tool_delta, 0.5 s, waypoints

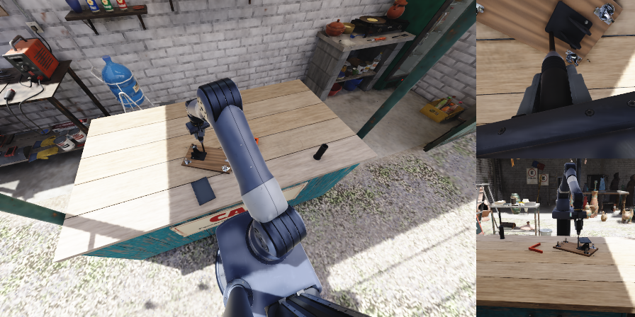R -216 666 617, -12 98 17, -82 -1 -57, 32. Base. Camera 1604, 0 82 57, 100 0 0

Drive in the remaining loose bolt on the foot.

R502500505500500500468 B500500500
